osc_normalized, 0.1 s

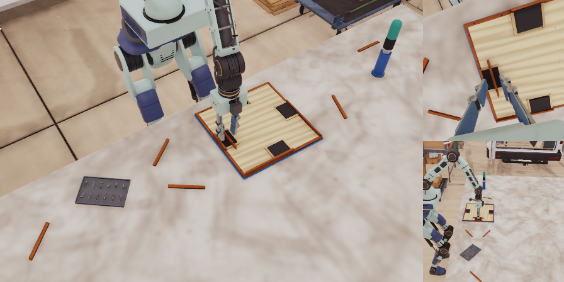R 491 -47 51, -1 0 -100, 6 100 0, 34. Base. Camera 1210 -573 1099, -53 34 -78, 55 83 -1

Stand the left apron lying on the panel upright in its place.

[-0.001, 0.000, -0.016, 0.000, 0.000, 0.000, 0.77, 0.000, 0.000, 0.000]
